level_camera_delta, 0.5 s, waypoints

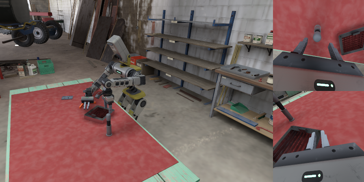R -431 811 1419, 5 41 -91, -100 0 -6, 17. L -191 669 1160, 0 100 0, -53 0 85, 70. Base. Camera 894, 1 40 91, 100 -3 0

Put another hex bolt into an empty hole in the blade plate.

R499486502505505491500 L500500500 B500500500
